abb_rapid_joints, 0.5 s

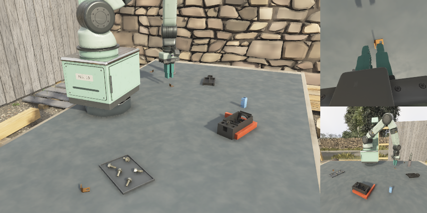R joints -54 51 19 118 -51 19 -31, 145 353 60, 0 0 -100, 55 83 0, 14. Camera 638 -919 476, -36 84 -40, 92 39 -1
MoveAbsJ [-53.8,51.2,18.9,118.1,-51.4,18.9,-30.7], vmax, fine, tool0;
g_MoveTo 13.6;

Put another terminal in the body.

MoveAbsJ [-54.8,52.4,17.5,117.7,-52.4,17.3,-29.9], vmax, fine, tool0;
